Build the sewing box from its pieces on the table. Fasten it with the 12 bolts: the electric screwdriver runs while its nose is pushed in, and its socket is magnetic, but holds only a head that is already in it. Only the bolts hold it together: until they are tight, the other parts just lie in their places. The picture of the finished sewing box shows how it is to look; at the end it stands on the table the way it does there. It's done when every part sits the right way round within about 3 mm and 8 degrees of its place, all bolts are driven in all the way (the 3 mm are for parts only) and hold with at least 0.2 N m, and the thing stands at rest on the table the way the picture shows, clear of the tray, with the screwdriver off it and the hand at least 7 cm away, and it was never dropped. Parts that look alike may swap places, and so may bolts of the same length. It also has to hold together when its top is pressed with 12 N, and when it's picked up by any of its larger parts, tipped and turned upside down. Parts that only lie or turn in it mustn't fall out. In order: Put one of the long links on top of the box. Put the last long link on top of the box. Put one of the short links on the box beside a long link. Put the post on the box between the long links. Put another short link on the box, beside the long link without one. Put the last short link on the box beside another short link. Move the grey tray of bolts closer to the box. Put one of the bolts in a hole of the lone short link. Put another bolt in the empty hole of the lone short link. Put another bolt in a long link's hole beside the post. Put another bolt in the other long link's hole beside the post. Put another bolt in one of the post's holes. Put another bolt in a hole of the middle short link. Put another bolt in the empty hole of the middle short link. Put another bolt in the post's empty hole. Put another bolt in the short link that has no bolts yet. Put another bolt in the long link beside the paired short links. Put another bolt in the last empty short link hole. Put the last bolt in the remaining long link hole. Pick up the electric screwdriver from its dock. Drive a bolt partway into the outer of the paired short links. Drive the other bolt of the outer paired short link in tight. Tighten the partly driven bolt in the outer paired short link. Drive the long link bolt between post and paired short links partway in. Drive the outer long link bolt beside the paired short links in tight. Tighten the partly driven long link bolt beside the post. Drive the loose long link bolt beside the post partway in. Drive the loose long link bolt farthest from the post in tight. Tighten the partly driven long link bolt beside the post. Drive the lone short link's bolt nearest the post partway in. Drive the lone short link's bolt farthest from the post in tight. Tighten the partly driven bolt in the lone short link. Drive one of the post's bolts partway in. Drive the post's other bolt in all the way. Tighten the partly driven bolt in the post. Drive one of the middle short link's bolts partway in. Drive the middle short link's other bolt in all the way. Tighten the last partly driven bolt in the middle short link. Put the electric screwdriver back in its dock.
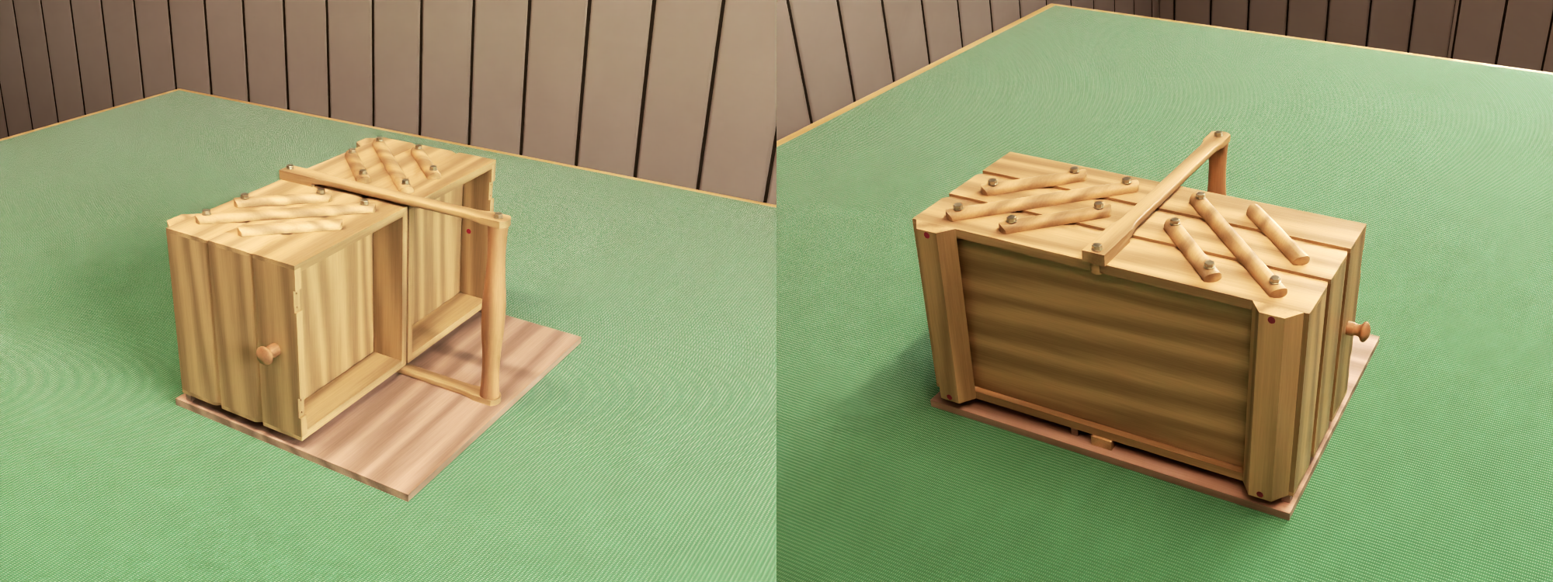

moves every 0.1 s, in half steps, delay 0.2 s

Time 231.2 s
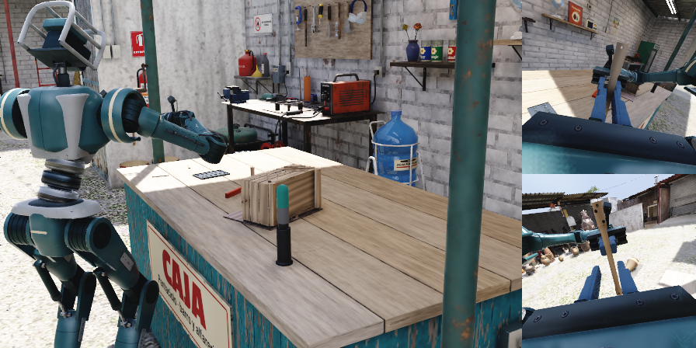C514 R373577802406503534534500594030e455590717 L361572811596506472472499404011e240568795

R550506475492506478504 L484524546506480534500
R547508475489508475500 L484524546505480533500
R547510475490508474504 L484524546505482533500
R549510474490508474500 L484524546502482533500
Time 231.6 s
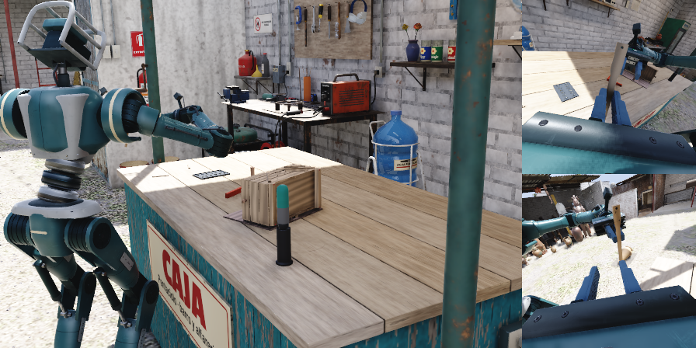C514 R384578797409519537538501593037e461582709 L357576820594530486485499401011e239557795

R549510471489506475503e520452462 L481524543502482533500
R552510471486506475500 L479526542502482533500
R553508472486508475504 L480526544501480534500
R553508472489508475500 L480524544498480534500e529444506
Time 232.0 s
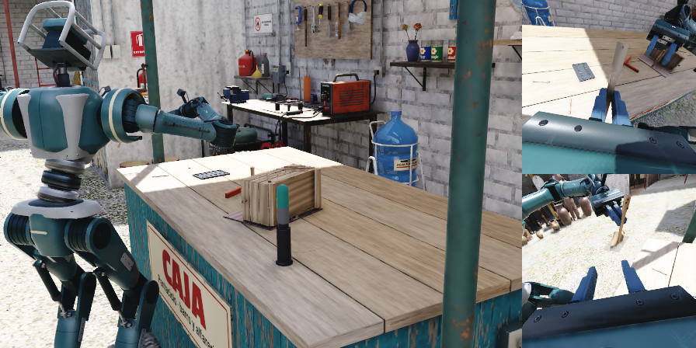C514 R394580791416538540543500590044e465572701 L354582829586551498498499400011e241547796

R550510469489508475503 L480522544498482534500
R550508469486508475500 L477520544498482534500
R552506471485508476504 L477520544495480534500
R552504471485506476500 L479520542494480532500
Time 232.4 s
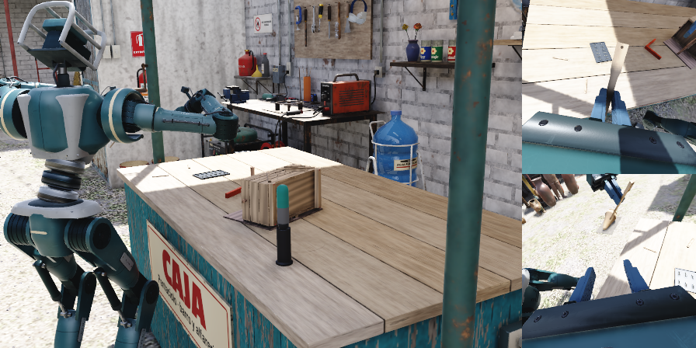C514 R405582784427555541549500587051e467566693 L349586839571570508512499401011e248537797

R552506471486506475504 L479520540494482532500
R552504471487508476500 L478520538492482533500
R550504469486508478503 L478518538492480533500
R552504468485508476500 L478518538491480532500
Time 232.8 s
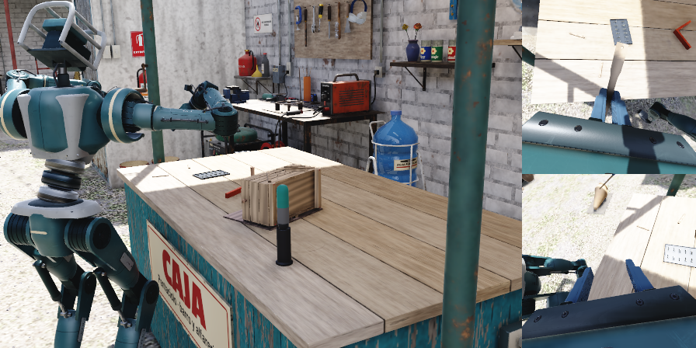C514 R416583778440571537553500585059e467562689 L345590847551585513525499403011e257531799

R553504470485508476504 L478518538489482530500
R552504471483508478500 L478520538487482530500
R550506472483506478500 L478518538487482530500
R547504475484506479500 L479516537487482530500
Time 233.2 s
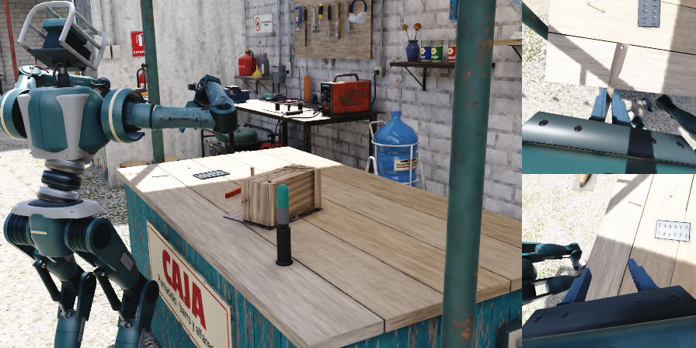C514 R427583772455583532558500581066e467560686 L340594855528595511539500408011e271530802

R543502476487506482504 L479516537487482530500
R534502478490506485500 L481514530488484523500
R525502483491504489500 L487510519492490515500
R515502490493502492500 L492504509495494510500
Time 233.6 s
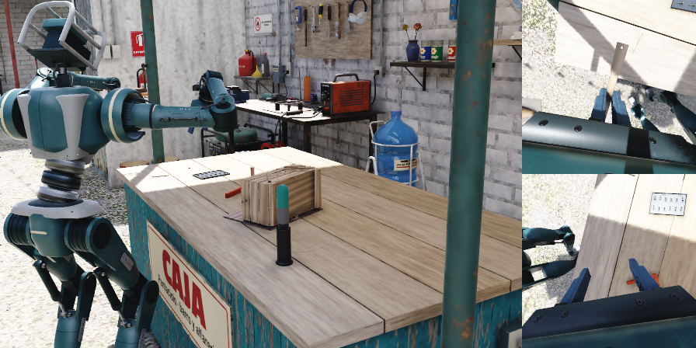C514 R436584766469592525562500579070e467559685 L335597863506600503551500414011e287535804

L498502504498498504500
hold
hold
hold
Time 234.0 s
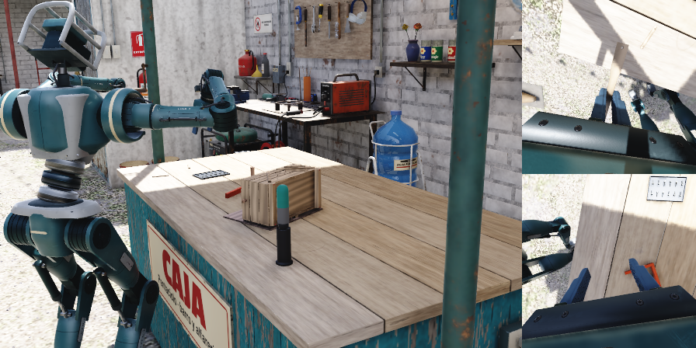C514 R439584764473594522563500578070e467559686 L334598865501600501554500416011e291537804

hold
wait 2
B499499495
B498497482
B496494465
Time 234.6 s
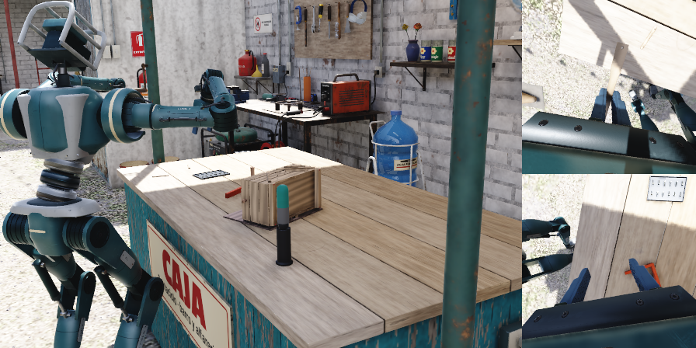C514 R439584764473594522563500578070e467559685 L335598865501600501553500415011e291537804

B494491450
B493489439
B492488432
B491488428
